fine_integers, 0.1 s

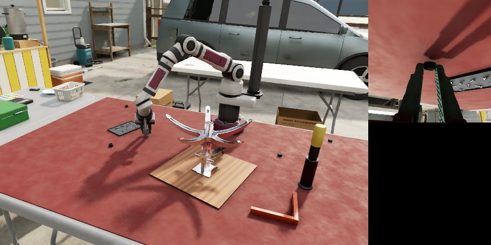R 244 -329 25, -55 -26 -79, 44 -90 -1, 18. Camera 1217 218 557, -86 -32 -40, -36 93 3
24435,-32860,2481,27758,6423,-9472,1773

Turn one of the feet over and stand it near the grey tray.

24595,-32751,2270,26662,6182,-11338,1280
